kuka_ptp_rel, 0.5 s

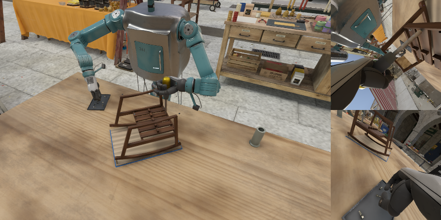R joints 68 51 -74 112 59 -46 26, 499 -127 32, -7 17 -98, 78 62 5, 0, tips 18 35 106, 18 58 108, 7 43 74. L joints 39 37 8 92 117 -88 -146, 548 262 254, 75 -66 -6, 66 75 3, 0, tips 36 -63 103, 20 -36 70, 5 -35 69. Torso joints 217. Base. Camera 1086 590 678, -68 -34 -65, -46 89 1

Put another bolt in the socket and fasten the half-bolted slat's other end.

R: PTP_REL {A1 -1.11, A2 -0.29, A3 -0.32, A4 -0.63, A5 -1.12, A6 0.97, A7 -0.05}
L: PTP_REL {A1 0.07, A2 -0.87, A3 0.79, A4 -0.08, A5 -0.83, A6 -0.82, A7 0.22}
